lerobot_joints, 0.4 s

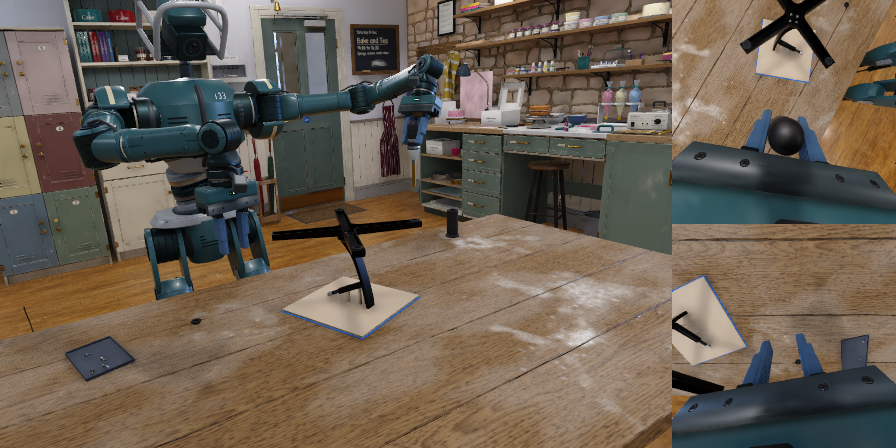R joints 82 12 -79 55 -102 93 29, 592 -90 241, 0 0 -100, 22 -98 0, 34. L joints 95 82 -79 77 -68 98 107, 428 490 374, 12 -42 -90, -96 -29 0, 34. Torso joints 461. Base. Camera 1445 -339 515, -84 47 -27, 50 86 -6
{"right_j1.pos": 82.0, "right_j2.pos": 12.1, "right_j3.pos": -79.0, "right_j4.pos": 54.8, "right_j5.pos": -101.7, "right_j6.pos": 93.1, "right_j7.pos": 28.8, "right_grip.pos": 31, "left_j1.pos": 94.5, "left_j2.pos": 81.8, "left_j3.pos": -79.2, "left_j4.pos": 77.5, "left_j5.pos": -67.5, "left_j6.pos": 98.4, "left_j7.pos": 107.4, "left_grip.pos": 31, "t1.pos": 460.9, "forward.pos": 0.0, "left.pos": 0.0, "turn_left.pos": 0.0}

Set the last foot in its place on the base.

{"right_j1.pos": 82.7, "right_j2.pos": 16.6, "right_j3.pos": -78.2, "right_j4.pos": 64.1, "right_j5.pos": -100.5, "right_j6.pos": 95.7, "right_j7.pos": 33.4, "right_grip.pos": 34, "left_j1.pos": 94.6, "left_j2.pos": 81.7, "left_j3.pos": -79.1, "left_j4.pos": 77.4, "left_j5.pos": -67.6, "left_j6.pos": 98.6, "left_j7.pos": 107.6, "left_grip.pos": 0, "t1.pos": 461.0, "forward.pos": 0.0, "left.pos": 0.2, "turn_left.pos": 0.0}
